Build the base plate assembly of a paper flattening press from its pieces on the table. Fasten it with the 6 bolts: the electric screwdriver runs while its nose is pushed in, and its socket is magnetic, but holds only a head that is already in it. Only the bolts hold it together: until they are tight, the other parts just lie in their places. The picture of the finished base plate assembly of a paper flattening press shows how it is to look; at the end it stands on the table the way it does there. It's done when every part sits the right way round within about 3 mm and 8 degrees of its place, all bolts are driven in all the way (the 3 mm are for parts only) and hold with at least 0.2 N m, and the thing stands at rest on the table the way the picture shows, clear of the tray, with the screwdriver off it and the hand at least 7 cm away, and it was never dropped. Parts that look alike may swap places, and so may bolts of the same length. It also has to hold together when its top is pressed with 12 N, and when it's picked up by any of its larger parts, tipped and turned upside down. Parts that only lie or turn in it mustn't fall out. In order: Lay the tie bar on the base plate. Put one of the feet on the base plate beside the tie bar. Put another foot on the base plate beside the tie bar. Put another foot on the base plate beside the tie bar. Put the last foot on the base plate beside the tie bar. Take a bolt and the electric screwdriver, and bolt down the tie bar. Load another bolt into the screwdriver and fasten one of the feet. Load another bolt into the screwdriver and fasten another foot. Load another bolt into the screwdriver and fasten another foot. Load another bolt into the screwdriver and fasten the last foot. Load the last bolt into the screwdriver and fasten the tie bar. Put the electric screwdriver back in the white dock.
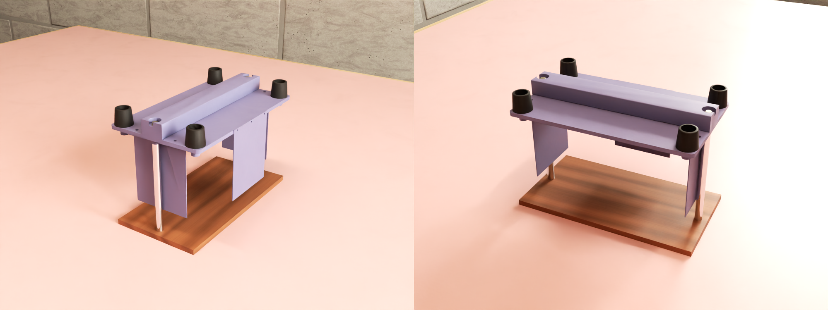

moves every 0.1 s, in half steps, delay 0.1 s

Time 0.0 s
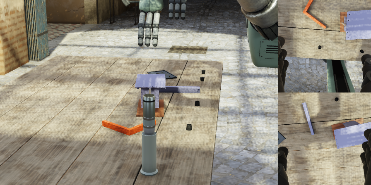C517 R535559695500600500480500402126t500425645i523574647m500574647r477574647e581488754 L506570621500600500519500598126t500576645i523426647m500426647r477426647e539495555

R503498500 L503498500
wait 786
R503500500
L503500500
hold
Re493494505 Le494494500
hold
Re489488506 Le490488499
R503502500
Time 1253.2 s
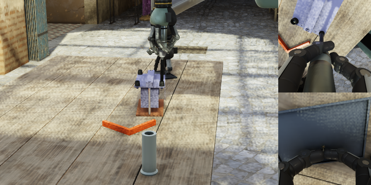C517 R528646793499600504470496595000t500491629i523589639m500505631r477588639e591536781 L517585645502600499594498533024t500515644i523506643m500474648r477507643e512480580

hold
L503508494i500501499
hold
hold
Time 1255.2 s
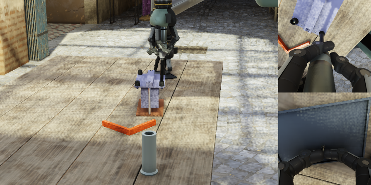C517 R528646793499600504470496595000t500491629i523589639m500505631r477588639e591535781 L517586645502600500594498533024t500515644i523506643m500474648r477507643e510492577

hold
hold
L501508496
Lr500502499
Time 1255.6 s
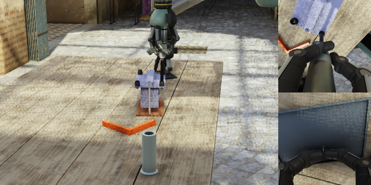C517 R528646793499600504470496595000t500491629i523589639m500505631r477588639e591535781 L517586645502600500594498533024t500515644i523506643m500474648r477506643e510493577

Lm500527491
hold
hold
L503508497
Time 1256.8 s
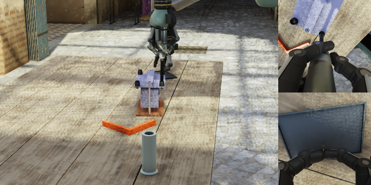C517 R527639788491600500467497594000t500491629i523589639m500505631r477588639e601531786 L517586645502600500594498533024t500515644i523506643m500474648r477507643e510493577

R487462414482480543500 Li500501499
R487464411481480547500i500498501m500496498r500498501
R491464410482480549500t500505496i500496503m500495498r500496502 Lr500501500
R491464410483482550500i500495503m500494497r500496503
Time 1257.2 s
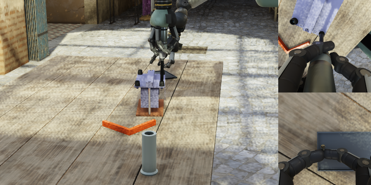C517 R524631769461591485455496589000t500491629i523588640m500505631r477587640e616525790 L517586645502600500594498533024t500515644i523507643m500474648r477507642e510493577

R490466408485482552500t500506495i500494503m500493497r500496503
R490468408488484551500i500494503r500495503 L501510496
R490472411488486551500i500495503r500494503
R487472409488486554500i500496502e507536490
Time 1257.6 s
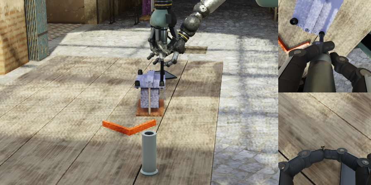C517 R521623749434569470447486584000t500491629i523581643m500504631r477582643e624525790 L517586645502600500594498533024t500515644i523507642m500474648r477507643e510493577

R484470406491488557500r500497501
R484470406492490555500r500498501 L503508494
R488474416493492548500m500494497
R492478435496494540500
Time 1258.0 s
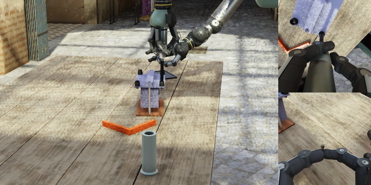C517 R517617730417537459448471580000t500491629i523578645m500504631r477578645e623537785 L517586645502600500594498533024t500515644i523507642m500474648r477507643e510493577

R494486459497496527500
R499492477498498514500
hold
Lr500502499
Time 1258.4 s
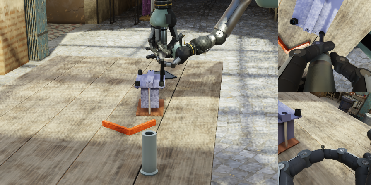C517 R516614722413522457451464580000t500491629i523578645m500504631r477578645e623542782 L517586645502600500594498533024t500515644i523507642m500474648r477507643e510493577

R500500497
Li500500501
hold
hold
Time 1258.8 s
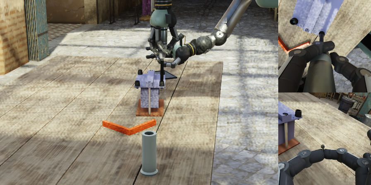C517 R516614722413522457451464580000t500491629i523578645m500504631r477578645e623543782 L517586645502600500594498533024t500515644i523506643m500474648r477507643e510493577

Li500501499
hold
hold
L503506497
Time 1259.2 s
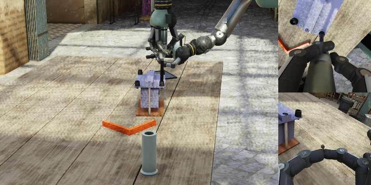C517 R516614722413522457451464580000t500491629i523578645m500504631r477578645e623543782 L517586645502600500594498533024t500515644i523506643m500474648r477507643e510493577

L503502497e500490506
L503498497e502480507
L503498497e502480507
L503498497
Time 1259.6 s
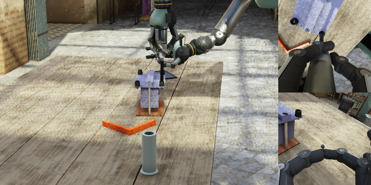C517 R516614722413522457451464580000t500491629i523578645m500504631r477578645e623543783 L517586645502600500594498533024t500515644i523506643m500474648r477507643e510489577

L501498496e500482506
L500498497
L500498497e503480506
L503496497
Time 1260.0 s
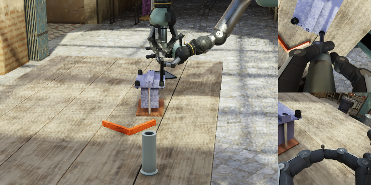C517 R516614722413522457451464580000t500491629i523578645m500504631r477578645e623543782 L517585645503600500594498533024t500515644i523506643m500474648r477507643e511486578

L503494497e503480506
Le505476507
L501492499
Le503484506
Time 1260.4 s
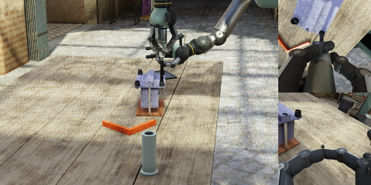C517 R516614722413522457451464580000t500491629i523578645m500504631r477578645e623543783 L517585645503600500594498533024t500515644i523506643m500474648r477507643e511482579

L501490499
L503490497
L501490499
L503488497
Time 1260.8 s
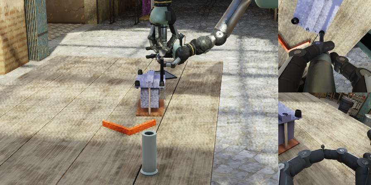C517 R516614722413522457451464580000t500491629i523578645m500504631r477578645e623543783 L517583645502600499594498533024t500515644i523506643m500474648r477507643e512480579

L506488497
L508488494
L510488493
L508490491
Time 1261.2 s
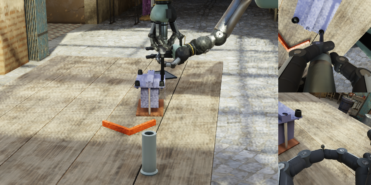C517 R516614722413522457451464580000t500491629i523578645m500504631r477578645e623543783 L518582645503600499594498533024t500515644i523506643m500474648r477507643e512479579

L505492494m500527490
Li500500501
hold
Li500501500
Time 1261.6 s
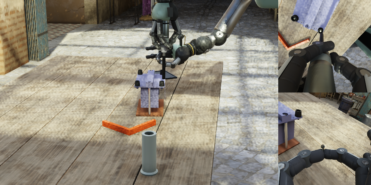C517 R516614722413522457451464580000t500491629i523578645m500504631r477578645e623543783 L519581644502600499594498533024t500515644i523506643m500474648r477507643e512478578

Li500501499
hold
hold
hold
hold
Lr500501499
hold
hold
hold
hold
hold
hold
hold
hold
hold
hold
hold
hold
hold
hold
hold
Lr500501500
hold
hold
hold
hold
hold
hold
hold
hold
hold
hold
hold
hold
hold
hold
hold
hold
hold
hold
hold
hold
hold
hold
hold
hold
Lr500502499
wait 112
L501496499
L503492500
L503488506
L502486518506498500500
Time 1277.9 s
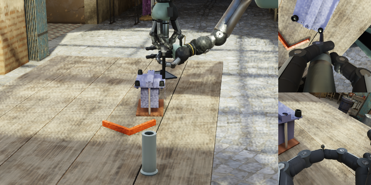C517 R516614722413522457451464580000t500491629i523578645m500504631r477578645e623543783 L519580645502600499594498533024t500515644i523506643m500474648r477507643e512478579

L500486538508496500500
L498490561514492499500
Rm500494498 L499494581518490501500
L500496585520490499500
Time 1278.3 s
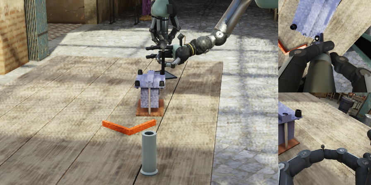C517 R516614722413522457451464580000t500491629i523578645m500504631r477578645e623543782 L518578656503600508593495537024t500515644i523506643m500474648r477507643e511480583

L502496586520492499500
L502494583520492499500
L503494585518490498500
L502496586520490496500e496518540
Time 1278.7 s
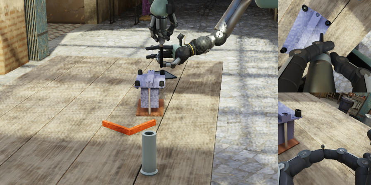C517 R516614722413522457451464580000t500491629i523578645m500504631r477578645e623543783 L518578675503598522590488541024t500515644i523506643m500474648r477507643e510484591

L502498586521492498500
L502498589520492499500
L503500585518492498500
L501502566515492498500
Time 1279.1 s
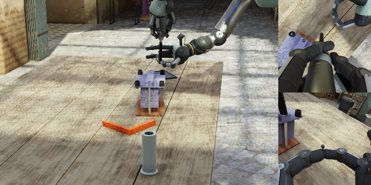C517 R516614722413522457451464580000t500491629i523578645m500504631r477578645e623543782 L518578696503594535587480545024t500515644i523506643m500474648r477507643e510489601

L500504544511494500500
L501504523506498500500
L500502508
hold
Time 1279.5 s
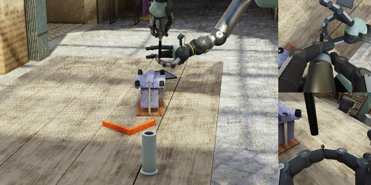C517 R516614722413522457451464580000t500491629i523578645m500504631r477578645e623543782 L518580705503591541585476546024t500515644i523506643m500474648r477507643e510492604

L503498497
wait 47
Lr500502498
hold
Lr500502499
Lr500501500
Li500501499
hold
Lr500502499
hold
hold
hold
hold
hold
hold
hold
hold
hold
hold
hold
hold
hold
hold
hold
hold
hold
hold
Li500500501
hold
hold
Li500501499
hold
hold
hold
hold
hold
hold
hold
R504496493501502501500
R505494486
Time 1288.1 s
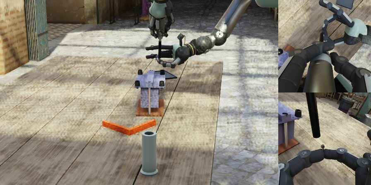C517 R516614722413522457452464580000t500491629i523578645m500504631r477578645e623543782 L518580705503591541585476546024t500515644i523506643m500474648r477507643e510492604

R504490484499502501500
R504488487
R504488490
R503492494
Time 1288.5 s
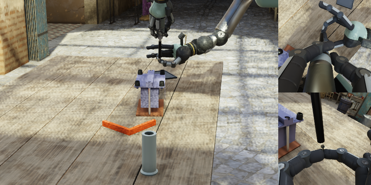C517 R516612720412521458453464580000t500491629i523578645m500504631r477578645e624543782 L518580705503591541585476546024t500515644i523506643m500474648r477507643e510492604

Lr500501499
hold
hold
hold
hold
Lr500501500
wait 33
R501496496
R503496494
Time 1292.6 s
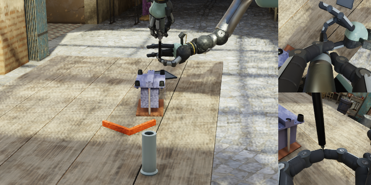C517 R516611719412521458453464580000t500491629i523578645m500504631r477578645e624543782 L518580705503591541585476546024t500515644i523506643m500474648r477506643e510492604

hold
R503496497
R501494499
R500496500501498499500
